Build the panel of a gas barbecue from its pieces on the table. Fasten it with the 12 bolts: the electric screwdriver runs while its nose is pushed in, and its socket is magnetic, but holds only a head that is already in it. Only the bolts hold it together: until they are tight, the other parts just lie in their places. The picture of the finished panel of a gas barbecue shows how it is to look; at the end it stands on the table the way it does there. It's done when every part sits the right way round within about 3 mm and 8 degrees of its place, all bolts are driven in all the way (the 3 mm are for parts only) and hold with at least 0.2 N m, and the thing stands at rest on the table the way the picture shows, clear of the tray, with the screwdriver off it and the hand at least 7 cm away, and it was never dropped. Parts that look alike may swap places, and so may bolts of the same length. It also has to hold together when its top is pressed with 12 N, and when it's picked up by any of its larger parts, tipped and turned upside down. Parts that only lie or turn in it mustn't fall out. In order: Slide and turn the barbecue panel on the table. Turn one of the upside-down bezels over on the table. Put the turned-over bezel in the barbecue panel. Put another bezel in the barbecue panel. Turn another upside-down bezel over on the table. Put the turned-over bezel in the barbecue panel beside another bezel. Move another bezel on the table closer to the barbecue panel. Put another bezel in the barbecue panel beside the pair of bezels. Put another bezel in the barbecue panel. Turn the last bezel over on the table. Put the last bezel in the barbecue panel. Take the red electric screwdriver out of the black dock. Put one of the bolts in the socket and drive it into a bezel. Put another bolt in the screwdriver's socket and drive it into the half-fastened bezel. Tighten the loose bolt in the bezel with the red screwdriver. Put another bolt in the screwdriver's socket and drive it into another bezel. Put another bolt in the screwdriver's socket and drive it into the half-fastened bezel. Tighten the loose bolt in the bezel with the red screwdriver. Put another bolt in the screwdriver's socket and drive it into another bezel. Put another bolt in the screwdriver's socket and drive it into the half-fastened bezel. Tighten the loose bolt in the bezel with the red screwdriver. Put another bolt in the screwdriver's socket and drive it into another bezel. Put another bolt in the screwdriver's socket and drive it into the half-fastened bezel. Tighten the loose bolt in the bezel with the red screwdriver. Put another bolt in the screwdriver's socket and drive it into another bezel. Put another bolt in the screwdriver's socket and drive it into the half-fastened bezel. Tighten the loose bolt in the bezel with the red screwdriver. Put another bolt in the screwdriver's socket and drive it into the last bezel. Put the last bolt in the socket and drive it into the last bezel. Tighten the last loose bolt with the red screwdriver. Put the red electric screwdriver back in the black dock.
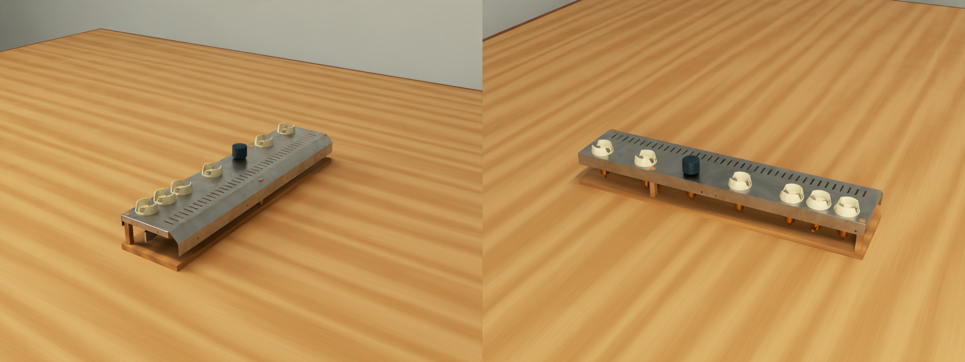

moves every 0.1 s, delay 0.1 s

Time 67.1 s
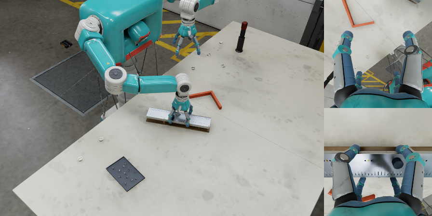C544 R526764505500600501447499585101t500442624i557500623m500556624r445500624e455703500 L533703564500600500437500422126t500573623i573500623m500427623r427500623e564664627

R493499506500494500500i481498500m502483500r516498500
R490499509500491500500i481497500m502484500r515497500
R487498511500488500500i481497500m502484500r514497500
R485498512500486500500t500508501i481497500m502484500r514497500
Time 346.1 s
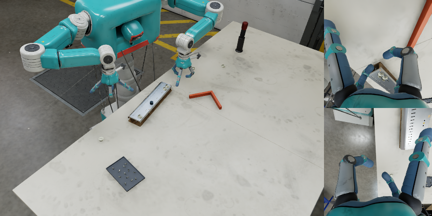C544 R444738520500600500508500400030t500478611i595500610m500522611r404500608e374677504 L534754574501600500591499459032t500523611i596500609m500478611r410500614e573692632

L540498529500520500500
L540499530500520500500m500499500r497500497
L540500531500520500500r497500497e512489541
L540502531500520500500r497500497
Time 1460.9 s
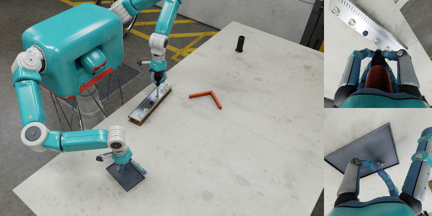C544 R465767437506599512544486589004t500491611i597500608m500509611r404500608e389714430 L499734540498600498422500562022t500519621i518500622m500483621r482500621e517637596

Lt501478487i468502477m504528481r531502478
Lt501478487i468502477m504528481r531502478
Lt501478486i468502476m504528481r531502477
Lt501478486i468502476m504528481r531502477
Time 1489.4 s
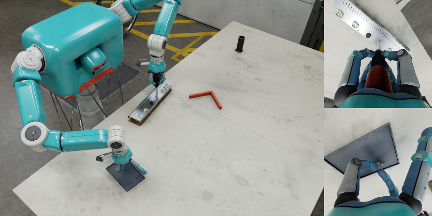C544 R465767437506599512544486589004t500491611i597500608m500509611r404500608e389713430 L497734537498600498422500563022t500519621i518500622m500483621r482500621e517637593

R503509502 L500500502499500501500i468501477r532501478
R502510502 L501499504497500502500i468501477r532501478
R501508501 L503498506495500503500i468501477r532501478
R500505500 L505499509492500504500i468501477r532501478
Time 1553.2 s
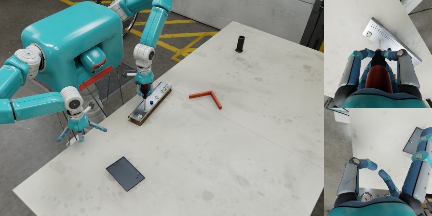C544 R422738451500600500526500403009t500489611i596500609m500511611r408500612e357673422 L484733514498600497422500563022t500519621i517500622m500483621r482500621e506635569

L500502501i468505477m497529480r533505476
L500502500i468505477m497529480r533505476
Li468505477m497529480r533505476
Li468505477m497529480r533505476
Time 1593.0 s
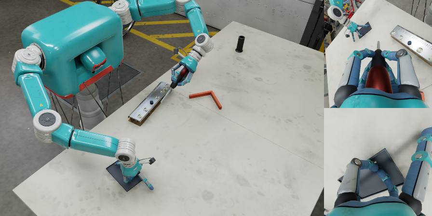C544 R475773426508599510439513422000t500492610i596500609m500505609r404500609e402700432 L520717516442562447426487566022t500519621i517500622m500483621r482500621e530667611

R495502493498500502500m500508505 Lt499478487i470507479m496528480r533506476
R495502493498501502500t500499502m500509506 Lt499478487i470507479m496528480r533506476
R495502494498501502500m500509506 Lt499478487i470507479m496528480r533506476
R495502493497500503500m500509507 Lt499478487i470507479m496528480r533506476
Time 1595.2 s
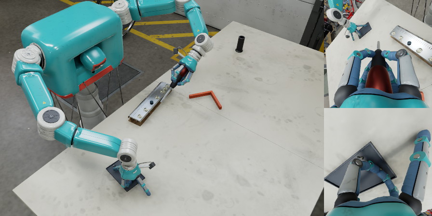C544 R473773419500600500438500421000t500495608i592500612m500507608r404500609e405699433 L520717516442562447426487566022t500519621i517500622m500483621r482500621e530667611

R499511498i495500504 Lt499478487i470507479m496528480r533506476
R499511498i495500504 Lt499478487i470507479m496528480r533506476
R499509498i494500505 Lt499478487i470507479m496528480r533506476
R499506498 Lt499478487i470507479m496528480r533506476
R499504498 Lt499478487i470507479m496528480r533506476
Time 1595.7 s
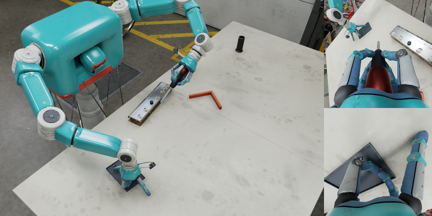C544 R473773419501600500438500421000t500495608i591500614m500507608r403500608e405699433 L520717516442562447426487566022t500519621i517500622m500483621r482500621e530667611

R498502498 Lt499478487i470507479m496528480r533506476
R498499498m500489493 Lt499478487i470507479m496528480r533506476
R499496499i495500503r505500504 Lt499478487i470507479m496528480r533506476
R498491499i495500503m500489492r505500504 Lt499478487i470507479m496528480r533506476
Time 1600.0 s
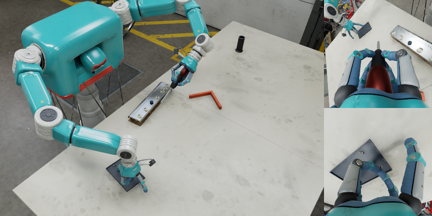C544 R473767418500600500438500421000t500495609i575500621m500506610r425500622e404696432 L520717516442562447426487566022t500519621i517500622m500483621r482500621e530667611

Lt499478487i470507479m496528480r533506476
Lt499478487i470507479m496528480r534506476
Lt499478487i470507479m496528480r534506476
Lt499478487i470507479m496528480r533506476
Li470507479m496528480r533506476
Li470507479m496528480r533506476
Li470507479m496528480r534506476
Li470507479m496528480r534506476
Li470507479m496528480r533506476
Lt499478486i470507479m496528480r533506476
Li470507479m496528480r533506476
Lt499478486i470507479m496528480r534506475
Lt499478487i470507479m496528480r534506476
R500498502 Lt499478487i470507479m496528480r533506476
R501496506500498499500 Lt499478487i470507479m496528480r533506476e501505501
R502493512501495497500 L500497501t499478487i470507479m496528480r533506476
R503490521502490494500 Lt499478487i470507479m496528480r534506476e501506501
R505488531503486492500 Lt499478487i470507479m496528480r534506476
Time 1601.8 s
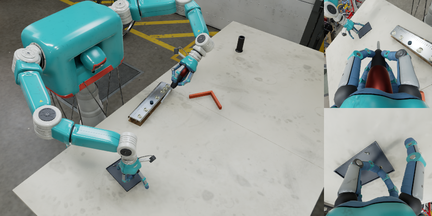C544 R474765422503600501443503418000t500495609i575500621m500506610r425500622e403695431 L520717516442562447426487566022t500519621i517500622m500483621r482500621e530668612

R507485538504483491500 Lt499478487i470507479m496528480r533506476
R507485542503480489500 Lt499478487i470507479m496528480r533506476
R507486544502479487500 L500497501t499478487i470507479m496528480r533506476
R508488545502479487500 Lt499478486i470507479m496528480r534506475
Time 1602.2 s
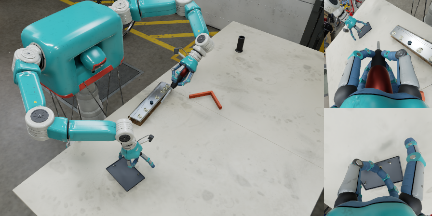C544 R478760439517598508469513406000t500495609i575500621m500506610r425500622e398693429 L520717516441562447426487566022t500519621i517500622m500483621r482500621e531670612

R509489545501479487500 L500497502t499478486i470507479m496528480r534506475
R509490546500480486500 Lt499478487i470507479m496528480r533506476
R509492547499480485500t500506496 Lt499478487i470507479m496528480r533506476
R509493547499480485500 L499498501t499478487i470507479m496528480r533506476
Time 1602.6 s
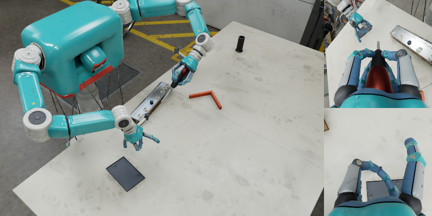C544 R482755459533593517503517401000t500495609i575500621m500506610r425500622e396695428 L521717516442562447426487566022t500519621i517500622m500483621r482500621e531669612

R509494547498480485500m500488489 L500498502t499478486i470507479m496528480r534506475
R508495546497481484500 Lt499478486i470507479m496528480r534506475
R508496542496483485500 Lt499478487i470507479m496528480r533506476
R508497535496486487500 Lt499478487i470507479m496528480r533506476
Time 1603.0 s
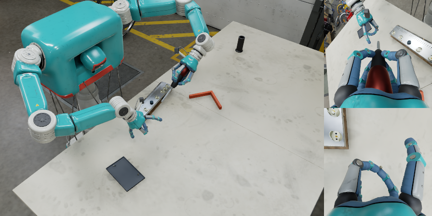C544 R487753480548584525534508407000t500495610i575500621m500506610r425500622e398699430 L521717516441562447426487566022t500519621i517500622m500483621r482500621e530670612

R506498525498491491500 L499501500t499478487i470507479m496528480r533506476
R503499515499495495500 L496505498t499478486i470507479m496528480r534506475
R501499507499498497500 L490511492t499478486i470507479m496528480r534506475
R499499503500499499500 L485517488t499478486i470507479m496528480r533506475
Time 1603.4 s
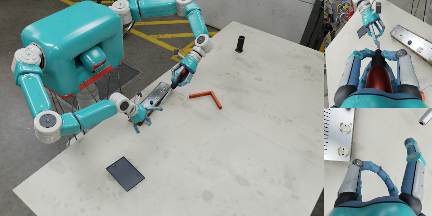C544 R489753489554579529546501411000t500495610i575500621m500506610r425500622e401702432 L520719515442562447426487566022t500519621i517500622m500483621r482500621e531670612

L483519487t499478486i470507479m496528480r533506476
L484516489t499479487i470507479m496528480r533506476
R500498500 L488510492t499479487i470507479m496528480r533506476
L492505494t499478486i470507479m496528480r534506475
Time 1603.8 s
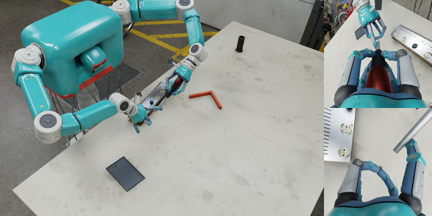C544 R489753489554579529547501412000t500495610i575500622m500506610r425500622e401703432 L513727510441562447427487567022t500519621i517500622m500483621r482500621e531674607

L496501497t499478486i470507479m496528480r534506475
Lt499478487i470507479m496528480r533506476
Lt499478487i470507479m496528480r533506476
Lt499478487i470507479m496528480r533506476
Lt499478487i470507479m496528480r534506475
Lt499478487i470507479m496528480r534506475
Lt499478487i470507479m496528480r533506476
Lt499478487i470507479m496528480r533506476
Lt499478487i470507480m496528480r533506476
Li470507479m496528480r534506475
Li470507479m496528480r534506475
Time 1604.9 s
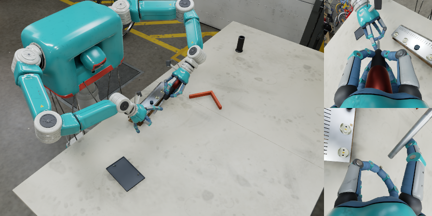C544 R489753489554579529547501412000t500495610i575500622m500506610r425500622e402702433 L512728508442562447426487566022t500519621i518500622m500483621r482500621e531676606

Lt499478486i470507479m496528480r533506475
Lt499478487i470507480m496528480r533506476
Lt499478487i470507480m496528480r533506476
Lt499478487i470507480m496528480r534506476
Lt499478486i470507479m496528480r534506475
Lt499478486i470507479m496528480r534506475
Li470507479m496528480r533506475
Lt499478487i470507480m496528480r533506476
Lt499478487i470506480m496528480r533506476
Li470506479m496528480r534506475
Lt499478486i470506479m496528480r534506475
Lt499478486i470506479m496528480r533506475
Lt499478487i470506480m496528480r533506476
Lt499478487i470506480m496528480r533506476
Lt499478486i470506479m496528480r534506475
Lt499478486i470506479m496528480r534506475
Lt499478486i470506479m496528480r533506475
Lt499478487i470506480m496528480r533506476
Lt499478487i470506480m496528480r533506476
Lt499478486i470506479m496528480r534506475
Lt499478486i470506479m496528480r534506475
Lt499478486i470506479m496528480r533506475
Lt499478487i470506480m496528480r533506476
Lt499478487i470506480m496528480r533506476
Lt499478486i470506479m496528480r534506475
Lt499478486i470506479m496528480r534506475
Lt499478486i470506479m496528480r533506475
Lt499478487i470506480m496528480r533506476
Lt499478487i470506480m496528480r533506476
Lt499478486i470506479m496528480r534506475
Lt499478486i470506479m496528480r534506475
Lt499478486i470506479m496528480r533506475
Lt499478487i470506480m496528480r533506476
Rt500505496 Lt499478487i470506480m496528480r533506476
Lt499478486i470506479m495528480r534506475
Lt499478486i470506479m495529480r534506475
Lt499478487i470506480m495529480r534506476
Lt499478487i470506480m495528480r533506476
Lt499478487i470506480m495528480r533506476
Lt499478486i470506479m495529480r534506475
Lt499478486i470506479m495529480r534506475
Lt499478487i470506480m495529480r533506476
Lt499478487i470506480m495528480r533506476
Lt499478487i470506480m495528480r534506476
Lt499478486i470506480m495529480r534506475
Lt499478486i470506480m495529480r534506475
Li470506480m495529480r533506476
Lt499478487i470506480m495529480r533506476
Rm500488488 Lt499478486i470506479m495529480r534506475
Lt499478487i470506480m495529480r534506475
Lt499478487i470506480m495529480r534506476
Lt499478487i470506480m495529480r533506476
Li470506480m495529480r533506476
Lt499478486i470506480m495529480r534506475
Lt499478486i470506480m495529480r534506475
L499499500t499478486i470506480m495529480r534506475
L497500498t499478487i470506480m495529480r533506476
L495502496t499478487i470506480m495529480r533506476
L493504495t499478486i470506480m495529480r534506475
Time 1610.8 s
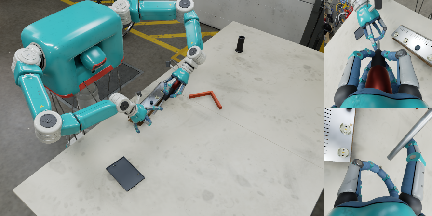C544 R489753489554579529547501412000t500495609i575500622m500506610r425500622e402702433 L511729508441562447426487567022t500519621i518500622m500483622r482500621e531676605

L493505494t499478486i470506480m495529480r534506475
L494503496t499478487i470506480m495529480r533506476
R499498500 L496501498t499478487i470506480m495529480r533506476
Lt499478487i471506480m495529480r534506476
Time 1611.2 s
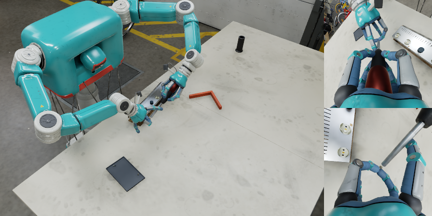C544 R489753489554579529547501412000t500495609i575500622m500506610r425500622e402702433 L509731505441562447426487566022t500519621i518500622m500483622r482500621e531677603

R499498501 Lt499478486i471506480m495529480r534506475
L500498500t499478486i470506480m495529480r534506475
Lt499478486i470506480m495529480r533506475
Lt499478487i470506480m495529480r533506476
Lt499478487i471506480m495529480r533506476
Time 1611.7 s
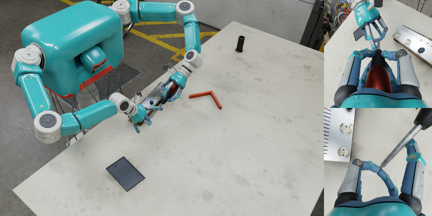C544 R489753489554579529547501412000t500495609i575500622m500506610r425500622e402702432 L509732505441562447426487567022t500519621i518500622m500483621r482500621e531678602

Lt499478487i471506480m495529480r534506475
Lt499478487i471506480m495529480r534506475
Lt499478487i471506480m495529480r534506476
Lt499478487i471506480m495529480r533506476
Lt499478487i471506480m495529480r533506476
Lt499478486i471506480m495529480r534506475
Lt499478486i471506480m495529480r534506475
Lt499478486i471506480m495529480r533506475
Lt499478487i471506480m495529480r533506476
Lt499478487i471506480m495529480r533506476
Lt499478486i471506480m495529480r534506475
Lt499478486i471506480m495529480r534506475
L498499501t499478486i471506480m495529480r533506475
L497500500t499478487i471506480m495529480r533506476
L497500499t499478486i471506480m495529480r534506475
L496501498t499478486i471506480m495529480r534506475
L496501498t499478486i471506480m495529480r534506475
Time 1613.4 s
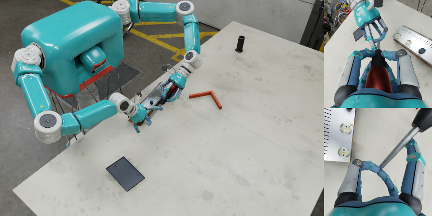C544 R489753489554579529547501412000t500495609i575500622m500506610r425500622e402702432 L508732505442562447426487566022t500519621i518500622m500483621r482500621e531678602

Rt500505497 L495501498t499479487i471506480m495529480r533506476
L497500498t499479487i471506480m495529480r533506476
L499499498501499501500t499478487i471506480m495529480r533506476
L499499499511488510500t499478487i471506480m495529480r533506476e499493495
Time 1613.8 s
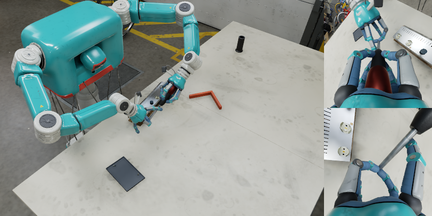C544 R489753489554579529547501411000t500495610i575500622m500506610r425500622e401702432 L507733504442562447426487566022t500519621i518500622m500483621r482500621e531678601

Re502500500 L498500500523475520500t499479487i471506480m495529480r533506476
L498499500528469525500t499479487i471506480m495529480r533506476e499484494
L498501501529467527500t499478487i471506480m495529480r533506476
L499497500529467526500t499478486i471506480m495529480r533505476
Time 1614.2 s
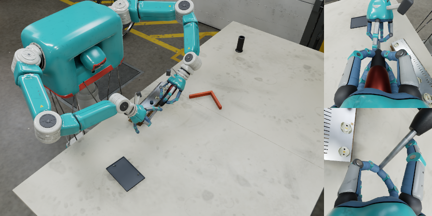C544 R489753489554579529547501411000t500495610i575500622m500506610r425500622e401702432 L507733504442562447419447526022t500519621i518500622m500483622r482500621e531674599

L497501502528469525500t499478486i471506480m495529480r533506476
L498499500518480516500t499478486i471506480m495529480r533506476e497488493
L499499500507492506500t499478487i471506480m495529480r533506477
Lt499478487i471506480m495529480r533506477
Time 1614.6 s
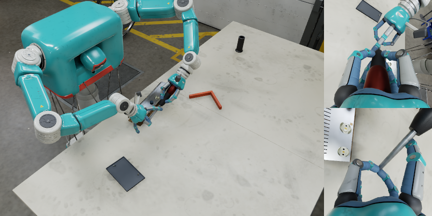C544 R489754489554579529547501412000t500495610i575500622m500506610r425500622e401702432 L507734504443563447437425478022t500519621i518500622m500483622r482500621e530668597

Lt499478487i471506480m495529480r533505476
Lt499478487i471506480m495529480r533505476
Lt499478487i471506480m495529480r533505476
Lt499478487i471506480m495529480r533505476
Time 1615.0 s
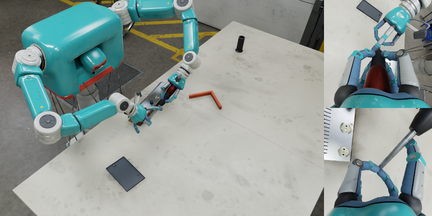C544 R489753489554579529547501412000t500495610i575500622m500506610r425500622e402703432 L507733504443563447438425477022t500519621i518500622m500483622r482500621e529667597

L498499500496505496500t499478487i471506480m495529480r533505476
L498499500487514489500t499478487i471506480m495529480r533505476
L499499500485516487500t499478487i470506480m495529480r533505476
R500498502 L499499501491509492500t499478487i471506480m495529480r533505477
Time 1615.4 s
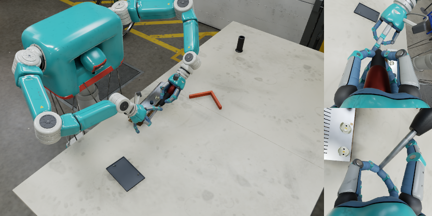C544 R489753489554579529547501412000t500495610i575500622m500506609r425500622e402703432 L507733504443562447429430494022t500519621i518500622m500483622r482500621e530669597

Lt499478487i471506480m495529480r533505476
L498499500499501499500t499478487i471506480m495529480r533505476
Lt499478487i470506480m495529480r533505477
Lt499478487i470506480m495529480r533505477
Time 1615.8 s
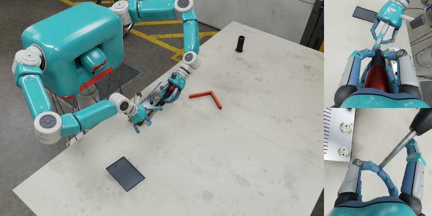C544 R489753489554579529547501412000t500495610i575500622m500506609r425500622e402703432 L507733504443563447426433501022t500519621i518500622m500483622r482500621e530670598

Lt499478487i471506480m495529480r533505477
Rt500504497m500490492 Lt499478487i470506480m495529480r533505476
Rt500501499m500496497 Lt499478487i470506480m495529480r533505476
Rt500499500m500501500 Lt499478486i470506479m495529479r533505476
Rt500498500m500502500 Lt499478487i470506480m495529480r533505477
Rt500496500m500504500 Lt499478487i470506480m495529480r533505477
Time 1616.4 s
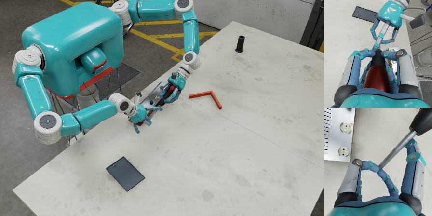C544 R489753489554579529547501412000t500494610i575500622m500507610r425500622e402703432 L507733504443563447426433501022t500519621i518500622m500483621r482500621e530670598

Lt499478487i470506480m495529480r533505476
Rt500497500i503500499r497500499 Lt499478487i470506480m495529480r533505476
Li470506480m495529480r533505476
Ri503500498r498500499 Lt499478486i470506479m495529479r533505475
Ri502500499 L500497502t499478486i470506479m495529479r533505475
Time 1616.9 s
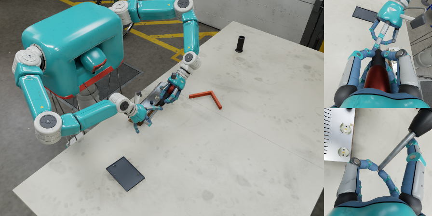C544 R489753489554579529547501412007t500490610i577500621m500510610r422500621e402703432 L507734504443562447426433501022t500519621i518500622m500483622r482500621e530670598

L502496503i470506480m495529480r533505476
L505492505t499478486i470506479m495529479r533505476
Ri499500500 L508489508t499478486i470506479m495529479r533505476
L510486510t499478486i470506479m495529479r533505476
